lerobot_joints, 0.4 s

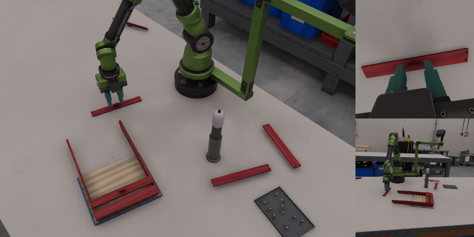R joints 19 20 1 127 -10 38 -102, 307 -104 33, 0 0 -100, 96 -27 0, 32. Camera 744 731 910, -45 -51 -73, -75 67 0
{"j1.pos": 19.1, "j2.pos": 20.3, "j3.pos": 0.6, "j4.pos": 127.2, "j5.pos": -10.5, "j6.pos": 37.8, "j7.pos": -102.1, "grip.pos": 34}

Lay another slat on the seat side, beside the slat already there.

{"j1.pos": 19.3, "j2.pos": 22.5, "j3.pos": 0.7, "j4.pos": 127.8, "j5.pos": -9.6, "j6.pos": 34.3, "j7.pos": -101.1, "grip.pos": 0}
